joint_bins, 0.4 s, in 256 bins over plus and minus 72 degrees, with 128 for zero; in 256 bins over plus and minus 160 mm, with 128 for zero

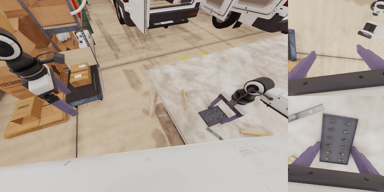R joints -15 69 3 108 -114 85 -88, 333 -470 12, 0 0 -100, 97 23 0, 96. L joints 88 66 -84 116 91 -94 -10, 400 300 183, 0 0 -100, -87 -50 0, 128. Torso joints 356. Base. Camera 142 -8 554, 56 -6 -82, -11 -99 0

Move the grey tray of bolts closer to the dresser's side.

129 128 127 128 127 127 128 227 128 128 128 128 128 128 128 255 128 128 128 128
